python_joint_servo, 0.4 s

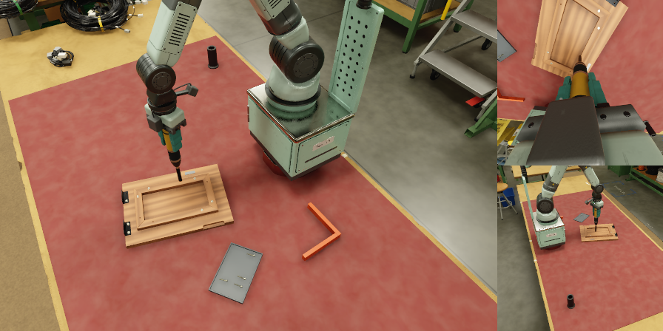R joints 9 23 6 126 -4 30 -22, 377 -58 978, 1 0 -100, 37 -93 0, 32. Camera 552 655 1690, -33 -57 -76, -86 51 -1
arm.servo_j([0.162, 0.408, 0.098, 2.201, -0.062, 0.526, -0.392])
arm.gripper.move(0.032)

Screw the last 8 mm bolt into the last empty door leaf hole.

arm.servo_j([0.187, 0.386, 0.092, 2.312, -0.065, 0.441, -0.415])
arm.gripper.move(0.000)
